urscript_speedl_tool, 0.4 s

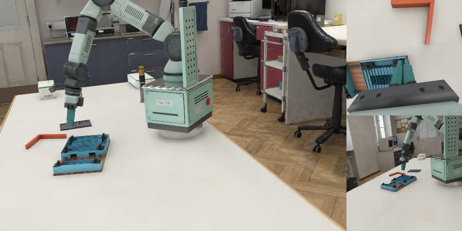R -468 491 1551, -20 97 -10, -11 7 99, 6. Camera 1347, -2 30 95, 100 6 0

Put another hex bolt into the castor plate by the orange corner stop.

speedl(in_tool([0.008, -0.069, 0.026, -0.12, -0.64, 0.04]), a=5)
rq_move(255)
